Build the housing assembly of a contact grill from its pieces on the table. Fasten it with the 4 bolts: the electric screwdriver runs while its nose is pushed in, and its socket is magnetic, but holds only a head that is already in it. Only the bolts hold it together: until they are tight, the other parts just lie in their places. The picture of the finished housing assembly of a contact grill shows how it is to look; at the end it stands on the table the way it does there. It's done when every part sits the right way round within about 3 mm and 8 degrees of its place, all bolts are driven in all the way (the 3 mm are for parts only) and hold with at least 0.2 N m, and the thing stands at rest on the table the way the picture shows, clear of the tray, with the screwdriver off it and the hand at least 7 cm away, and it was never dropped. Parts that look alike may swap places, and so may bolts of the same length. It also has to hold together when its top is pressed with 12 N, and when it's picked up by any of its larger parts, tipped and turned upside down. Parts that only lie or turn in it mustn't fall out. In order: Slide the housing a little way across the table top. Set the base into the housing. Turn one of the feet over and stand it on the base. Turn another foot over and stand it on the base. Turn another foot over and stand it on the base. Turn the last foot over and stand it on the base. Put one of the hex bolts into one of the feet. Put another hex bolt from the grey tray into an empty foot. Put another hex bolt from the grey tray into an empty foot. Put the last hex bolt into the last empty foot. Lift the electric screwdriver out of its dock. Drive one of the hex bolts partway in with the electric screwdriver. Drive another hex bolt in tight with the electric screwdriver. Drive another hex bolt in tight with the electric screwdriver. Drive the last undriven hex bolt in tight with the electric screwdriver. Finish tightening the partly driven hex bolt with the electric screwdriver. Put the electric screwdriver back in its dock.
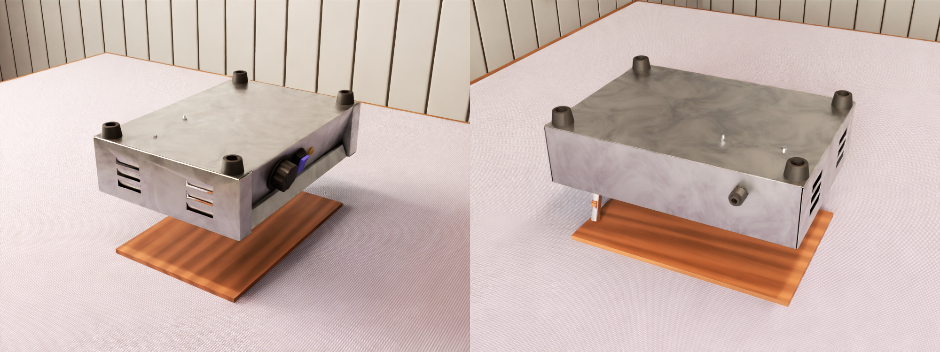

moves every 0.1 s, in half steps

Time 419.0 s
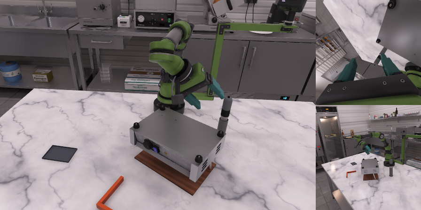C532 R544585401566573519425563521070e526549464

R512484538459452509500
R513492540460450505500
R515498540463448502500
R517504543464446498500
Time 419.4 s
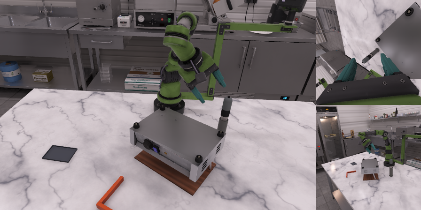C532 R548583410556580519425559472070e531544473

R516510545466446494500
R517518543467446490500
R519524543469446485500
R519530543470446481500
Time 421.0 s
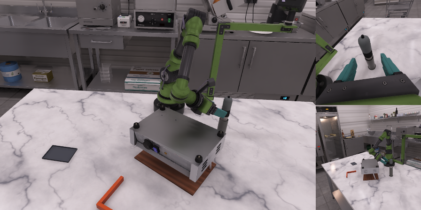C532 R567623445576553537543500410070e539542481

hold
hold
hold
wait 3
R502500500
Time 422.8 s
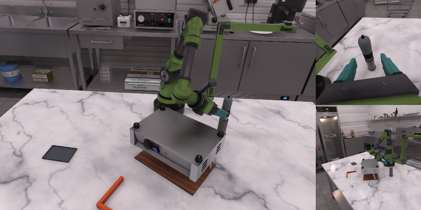C532 R569623446576553537544500410070e540542481

R524508514
R527508517e514500509
R527508515
R526506512
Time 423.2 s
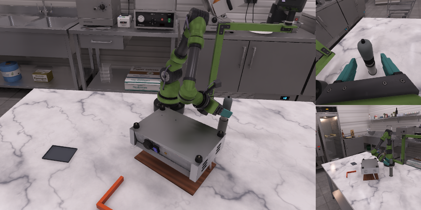C532 R575625449576553537544500410070e542542483

R522504511
R518504510
R513502507
hold
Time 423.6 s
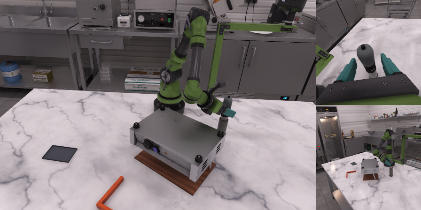C532 R579626451576553537544500410070e543541485

hold
R500500500500500500460
R500500500500500500460
R500500500500500500460
R500500500500500500460
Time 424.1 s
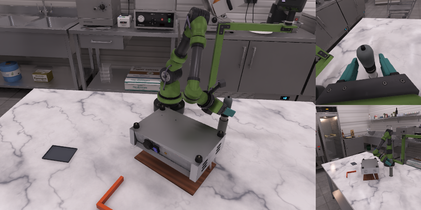C532 R579626451576553537544500410053e543541485

R500500500500500500460
R500500500500500500461
hold
hold
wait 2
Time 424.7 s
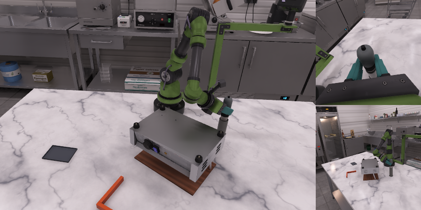C532 R579626451576553537544500410036e543541485

hold
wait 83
R500498500
R500486500
R500468500e467486517
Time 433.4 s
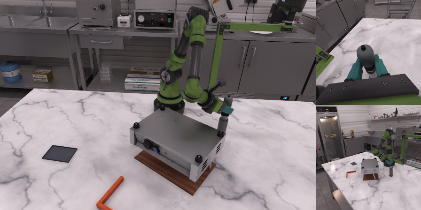C532 R579624451576554537544500410036e542541485

R500446498
R500430498
R500424500
R500424500500500498500
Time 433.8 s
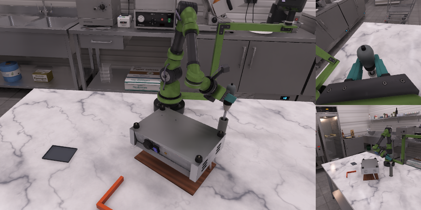C532 R579609451576554537544500410036e532536493

R500426500
R500428500
R500426498
R505424495499502496500
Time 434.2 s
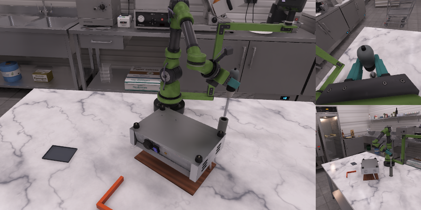C532 R579593450576553537544500410036e525535500

R516420485496510489500
R527420473496518483500
R534430459493526478500
R536442449489530475500
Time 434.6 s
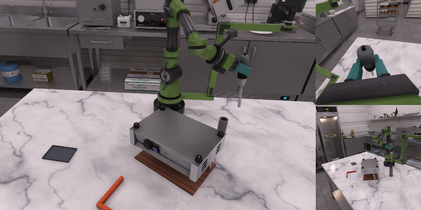C532 R585577443587543522528491405036e520534505

R535448447490532473500
R531452446490534473500
R524454442491536475500
R516454438493538478500
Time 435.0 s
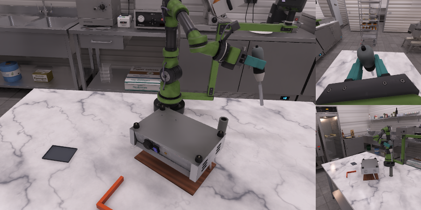C532 R592566431596527495500481402036e518534507

R509456436493538478500
R500458436494538480500
R494460437496540483500
R485464439497542485500
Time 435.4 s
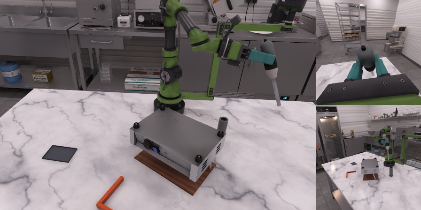C532 R592557417593512466469480407036e516534509

R476472443499542487500
R470480444501542488500
R467488447504542491500
R461492454508544494500
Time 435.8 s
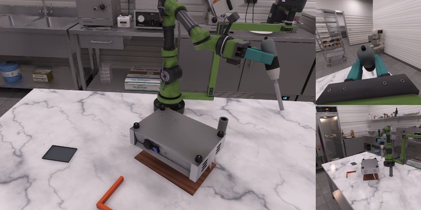C532 R585553405578507438439485422036e514534512

R456500461511542496500
R452508466513540499500
R452516477515540499500
R450526484518538500500
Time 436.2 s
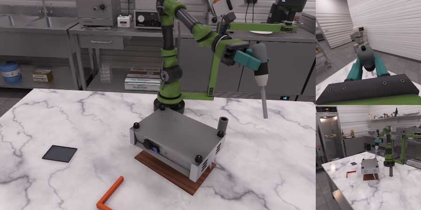C532 R575556399555514418418493444036e512535516

R452534495522536503500
R454542504525534506500
R457546510529530507500
R461548520530528505500
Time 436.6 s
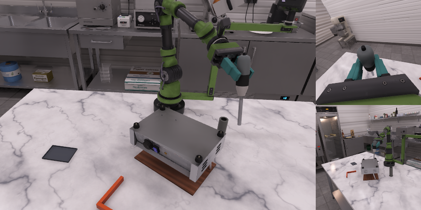C532 R564566400532534412406499465036e510535519

R465556529532526505500
R466556531529524507500
R478550524521516505500
R487538513514510503500
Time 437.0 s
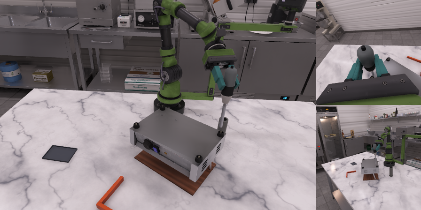C532 R558576405518551416402500479036e509536520

R495520505
hold
hold
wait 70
R500500502
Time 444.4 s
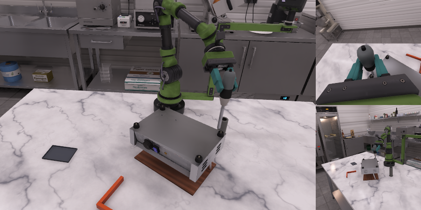C532 R558579406516553417402500481036e509536520

R504504501
R508508502
R508510500
R508508500
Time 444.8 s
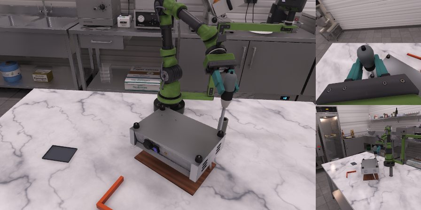C532 R559581406516553417402500481036e510535520

R510508500
R510508502
R506508501
R500506500
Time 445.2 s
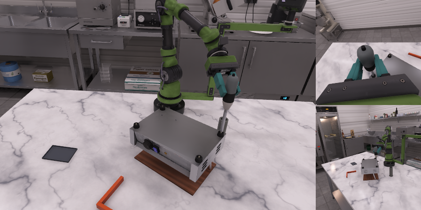C532 R561583406516553417402500481036e512535519

R500504502
R500504502
R500506502
R498508501
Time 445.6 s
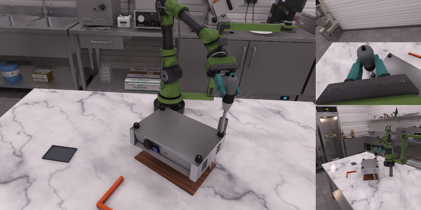C532 R561584406516553417402500481036e512535519

R498512501
R500514502
hold
R498512500
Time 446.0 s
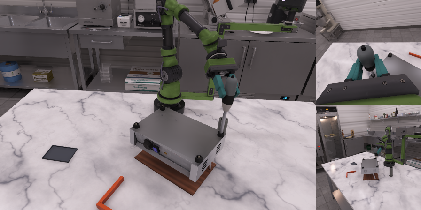C532 R561585407517552416402500481036e512535519

hold
R498508500
R500508502
R500508502
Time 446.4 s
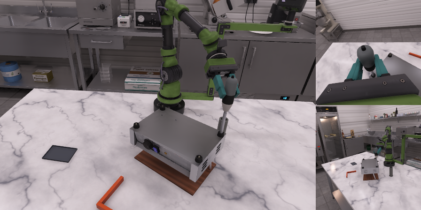C532 R561585407517552416402500481036e512535519

R498506500
hold
R499504498
R499502498
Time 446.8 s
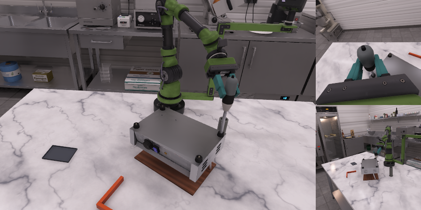C532 R561584406517553417402501481036e512535519

R500502500
R500502500
hold
hold
